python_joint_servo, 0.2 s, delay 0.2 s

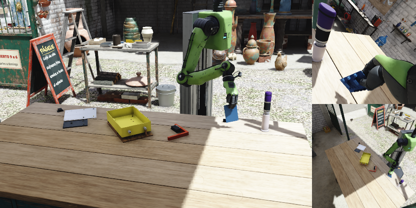R joints -6 30 126 -96 44, 409 -335 908, -6 -9 -99, 81 -59 0, 0, tips 15 42 123, 24 54 125, 6 52 125, -10 43 56. Torso joints 757. Base. Camera 1344 -1780 1590, -68 63 -37, 69 72 -3
arm.servo_j([-0.096, 0.521, 2.202, -1.671, 0.767])
arm.gripper.move(0.000)
arm.move_thumb(0.015, 0.042, 0.123)
arm.move_index(0.024, 0.054, 0.125)
arm.move_middle(0.006, 0.052, 0.125)
arm.move_ring(-0.010, 0.043, 0.056)
torso.move(0.757)
base.move(0.000, 0.000, 0.000)

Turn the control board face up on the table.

arm.servo_j([-0.210, 0.531, 2.241, -1.599, 0.897])
arm.move_thumb(0.015, 0.051, 0.120)
arm.move_index(0.022, 0.049, 0.122)
arm.move_middle(0.006, 0.047, 0.122)
arm.move_ring(-0.010, 0.042, 0.056)
